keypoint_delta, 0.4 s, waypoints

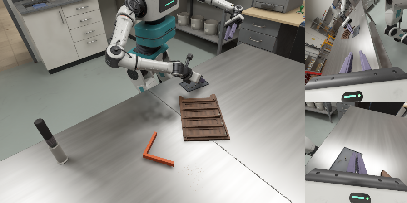R 231 671 975, 59 63 51, 65 0 -76, 6. L 470 579 1331, -42 41 -81, -53 61 59, 27. Base. Camera 703, -5 64 77, 100 8 0

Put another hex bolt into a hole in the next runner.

R521438489472539469465539478 L500500500
